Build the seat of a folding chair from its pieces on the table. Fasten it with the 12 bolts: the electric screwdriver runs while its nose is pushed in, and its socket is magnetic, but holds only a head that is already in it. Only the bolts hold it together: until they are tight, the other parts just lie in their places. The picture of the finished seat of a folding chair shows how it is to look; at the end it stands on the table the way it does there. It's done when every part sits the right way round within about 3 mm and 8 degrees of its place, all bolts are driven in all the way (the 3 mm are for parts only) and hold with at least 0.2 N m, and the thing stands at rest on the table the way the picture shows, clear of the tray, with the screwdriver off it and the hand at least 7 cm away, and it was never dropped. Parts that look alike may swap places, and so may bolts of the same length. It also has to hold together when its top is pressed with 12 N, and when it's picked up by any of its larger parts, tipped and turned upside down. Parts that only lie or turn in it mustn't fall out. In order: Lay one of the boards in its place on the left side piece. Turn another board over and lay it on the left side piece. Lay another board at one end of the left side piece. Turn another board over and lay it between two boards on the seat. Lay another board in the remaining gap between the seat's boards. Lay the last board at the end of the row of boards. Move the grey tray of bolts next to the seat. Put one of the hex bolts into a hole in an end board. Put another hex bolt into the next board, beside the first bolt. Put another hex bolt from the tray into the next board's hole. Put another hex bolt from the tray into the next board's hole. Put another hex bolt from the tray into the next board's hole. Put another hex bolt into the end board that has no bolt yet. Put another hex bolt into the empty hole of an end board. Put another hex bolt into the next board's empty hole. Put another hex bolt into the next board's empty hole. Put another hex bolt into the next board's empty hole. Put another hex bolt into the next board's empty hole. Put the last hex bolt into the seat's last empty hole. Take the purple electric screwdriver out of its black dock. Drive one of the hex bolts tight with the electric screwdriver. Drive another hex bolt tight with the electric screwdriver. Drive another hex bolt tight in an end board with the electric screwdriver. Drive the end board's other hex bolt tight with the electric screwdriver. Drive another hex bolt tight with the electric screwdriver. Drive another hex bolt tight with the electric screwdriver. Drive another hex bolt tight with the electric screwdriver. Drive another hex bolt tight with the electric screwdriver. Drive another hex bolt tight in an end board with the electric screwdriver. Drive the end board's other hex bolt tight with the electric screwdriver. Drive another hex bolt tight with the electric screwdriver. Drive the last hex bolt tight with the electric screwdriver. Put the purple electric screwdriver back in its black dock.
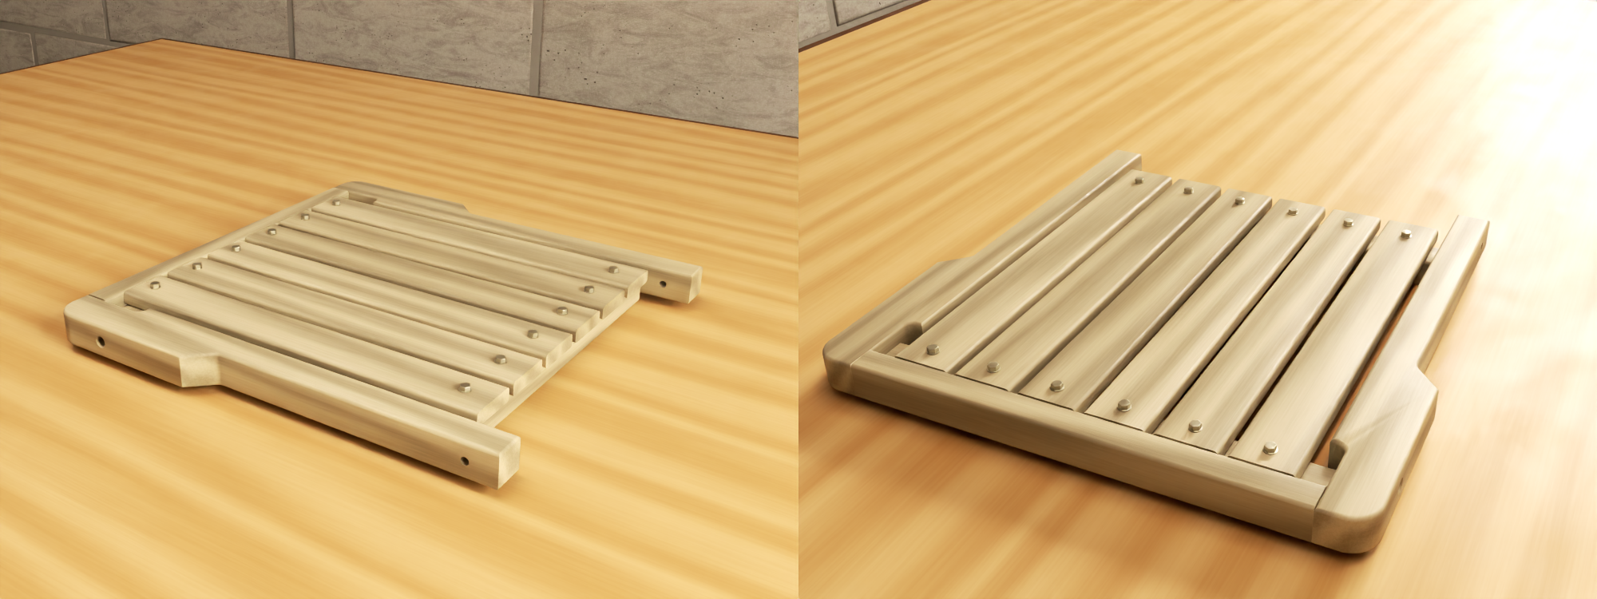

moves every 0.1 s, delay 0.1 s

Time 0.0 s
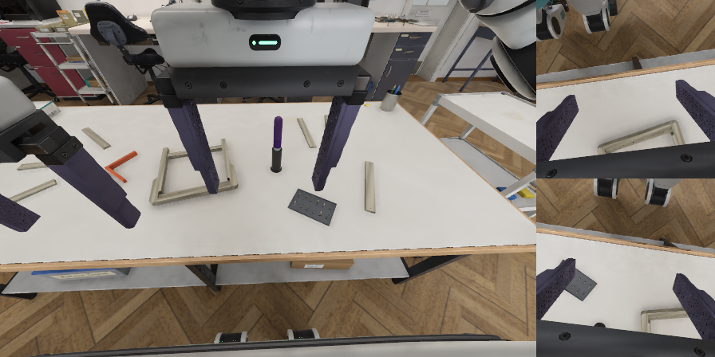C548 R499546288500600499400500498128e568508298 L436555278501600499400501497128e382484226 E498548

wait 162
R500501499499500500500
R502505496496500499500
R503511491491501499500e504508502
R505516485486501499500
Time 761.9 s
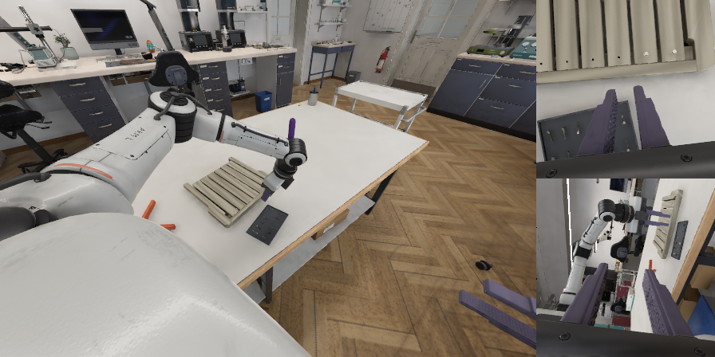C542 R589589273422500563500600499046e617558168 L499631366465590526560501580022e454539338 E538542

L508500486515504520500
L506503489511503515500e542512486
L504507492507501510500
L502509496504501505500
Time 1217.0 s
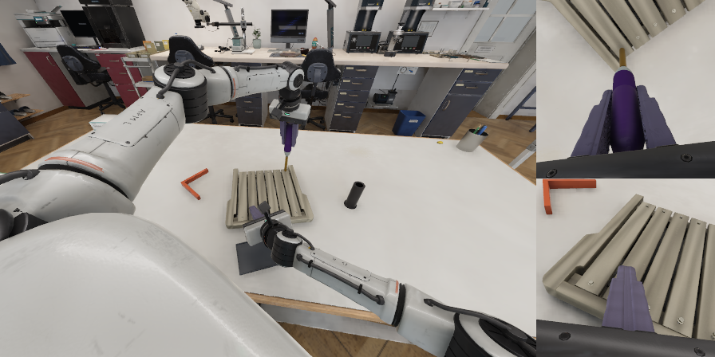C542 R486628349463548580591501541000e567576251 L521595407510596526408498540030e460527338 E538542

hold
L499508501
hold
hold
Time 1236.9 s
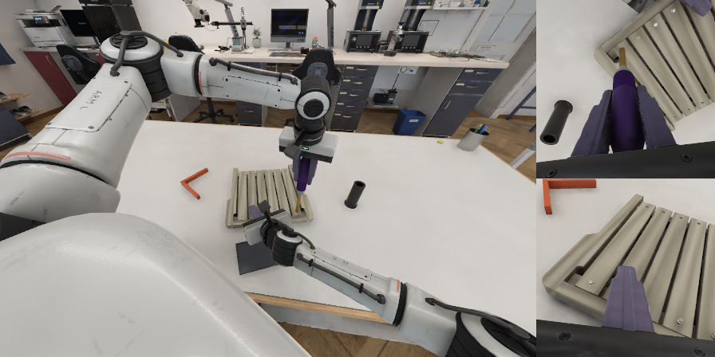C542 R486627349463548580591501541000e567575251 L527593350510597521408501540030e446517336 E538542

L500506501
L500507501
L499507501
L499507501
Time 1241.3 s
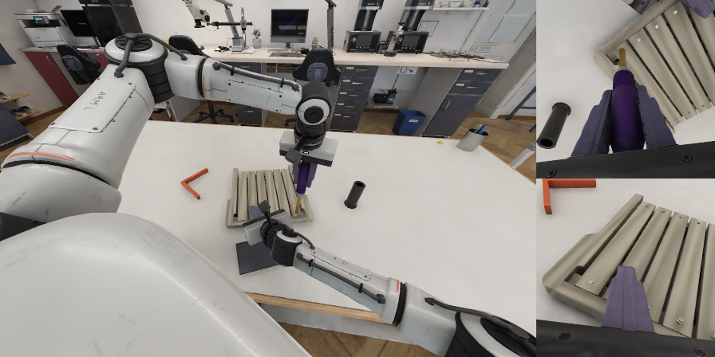C542 R486627349464548580591501541000e567575252 L527596350509597521408500539030e447518337 E538542

hold
hold
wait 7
L500503501
L499498502
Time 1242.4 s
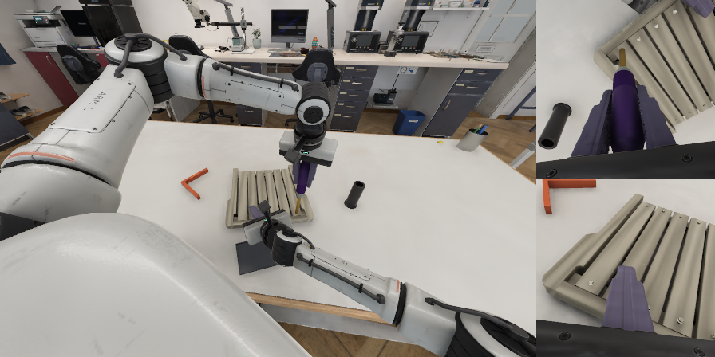C542 R486627349464549580591501541000e567575252 L527595350510597521408501540030e447518337 E538542

L499496502
L500496501
L500493501
L500491501
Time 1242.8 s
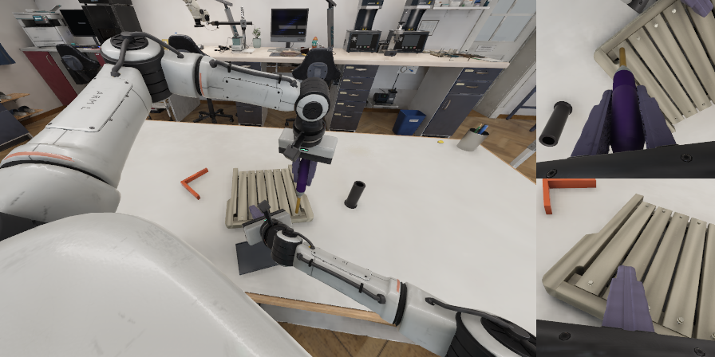C542 R486627349464549579591501541000e567575251 L527593350510597521408501540030e446517336 E538542

L497490501
L493486502
L488487503
L484493503
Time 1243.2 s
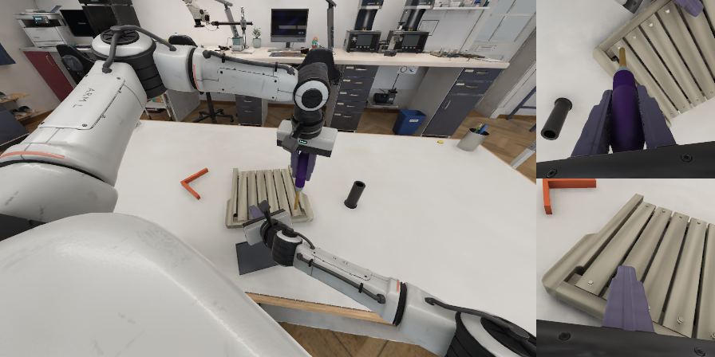C542 R486627349464549579591501541000e567575251 L524588350510597521408501540030e444516336 E538542

L485498503
L489499502
L493500502
L496500502
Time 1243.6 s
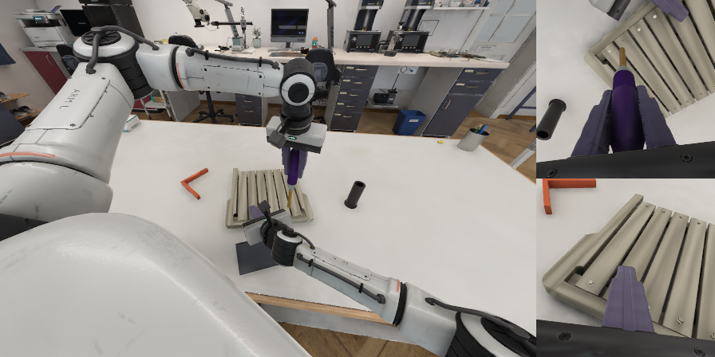C542 R486627349464549579591501541000e567575251 L519587351510597521408501540030e438516335 E538542

L498501501e498497499
L499501501
hold
hold
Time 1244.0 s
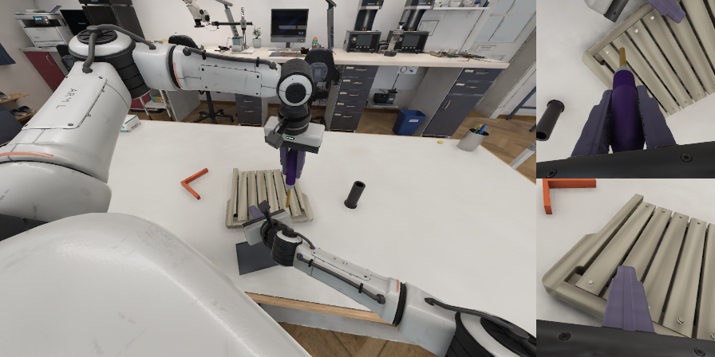C542 R486627349464549579591501541000e567575251 L518587351510597521408501540030e437515335 E538542

L500500501
hold
hold
hold
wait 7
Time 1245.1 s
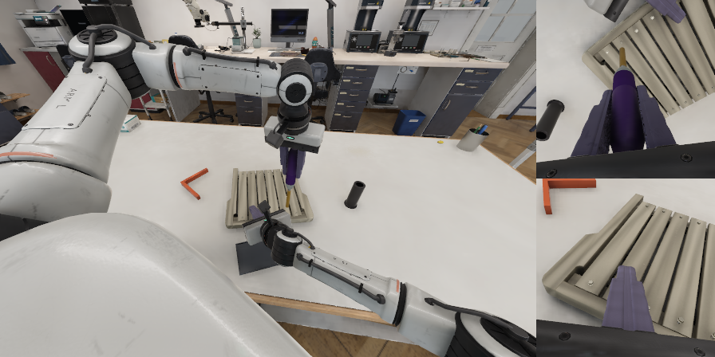C542 R486627349464548580591501541000e567575251 L518587351510597521408501540030e437515335 E538542

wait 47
L500502501
L499507499
L498511497499501500500
L498510497
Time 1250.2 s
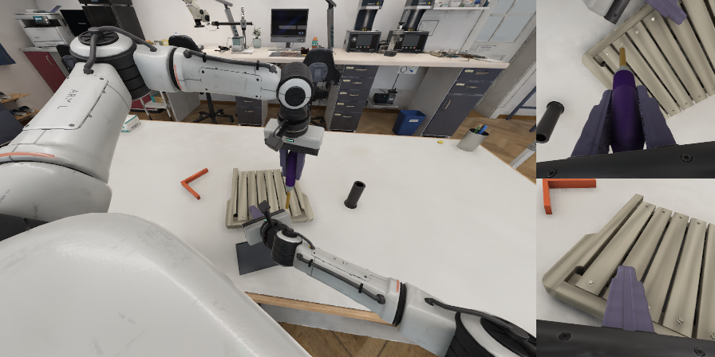C542 R486627349464548579591501541000e567575251 L518589350510597521408501540030e437516335 E538542

L498507499
L499505500
L500504501
L500503501
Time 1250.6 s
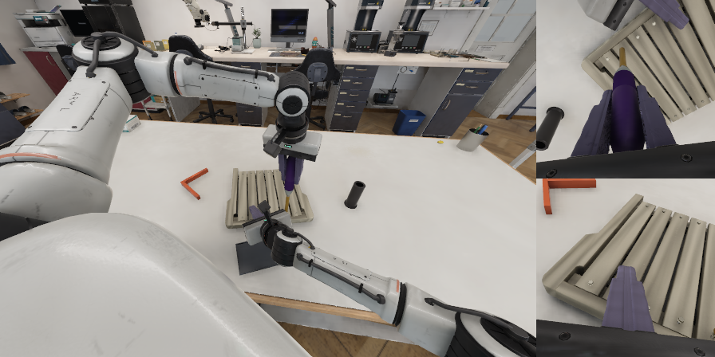C542 R486627349464548580591501541000e567575251 L517592349510597520409501540030e437517335 E538542

L500503502
L500503501
L500503501
L499504501
